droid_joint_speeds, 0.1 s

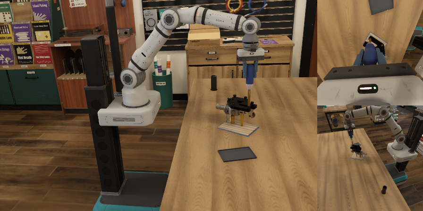R joints 16 35 67 -1 78 -112, 665 -172 312, 1 -1 -100, -99 -12 0, 34. Torso joints 455. Base. Camera 529 -1617 758, -19 91 -38, 98 18 -7

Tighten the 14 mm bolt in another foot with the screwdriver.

[0.00, 0.00, 0.01, 0.00, -0.02, 0.00, 1.00, 0.000, 0.000, 0.000, 0.00]
